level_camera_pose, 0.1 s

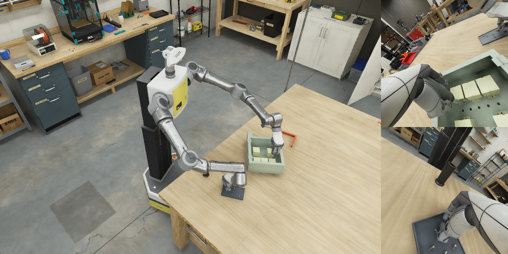R 224 1549 1072, 0 100 0, -41 0 91, 0, tips 18 38 122, 19 62 123, 7 47 80, -11 43 72. L 571 1419 1291, 3 100 7, -18 -7 98, 22, tips 15 -31 133, 27 -69 134, 7 -69 134, -11 -46 61. Base. Camera 1554, -1 68 74, 100 1 0
R556887518500600500459500591000t500500500i500500500m500500500r500500500 L643855573503600507482493598022t500500500i500500500m500500500r500500500 B500500500

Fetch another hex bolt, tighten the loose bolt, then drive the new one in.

R556888518500600500459500591001i499502502 L643855572503600507482493598007t494465486i497515494m499514493r500501500
